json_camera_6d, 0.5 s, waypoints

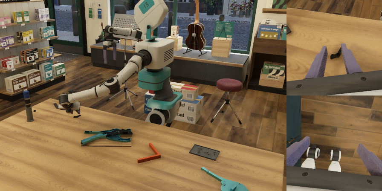R -280 -299 2355, -1 93 37, 46 -33 83, 128. L -468 114 1914, 3 33 94, 100 2 -4, 38. Base. Camera 868, 1 -93 -37
{"right": {"position": [-0.280, -0.299, 2.355], "rotation": [-0.890, -0.180, 0.419, 0.456, -0.327, 0.828], "gripper": 0.128}, "left": {"position": [-0.468, 0.114, 1.914], "rotation": [0.036, -0.943, 0.332, 0.999, 0.023, -0.042], "gripper": 0.038}, "base": [0.000, 0.000, 0.000]}

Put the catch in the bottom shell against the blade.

{"right": {"position": [-0.280, -0.299, 2.356], "rotation": [-0.890, -0.180, 0.420, 0.456, -0.326, 0.828], "gripper": 0.128}, "left": {"position": [-0.476, 0.114, 1.913], "rotation": [0.425, -0.755, 0.500, 0.872, 0.194, -0.449], "gripper": 0.027}, "base": [0.000, 0.000, 0.000]}
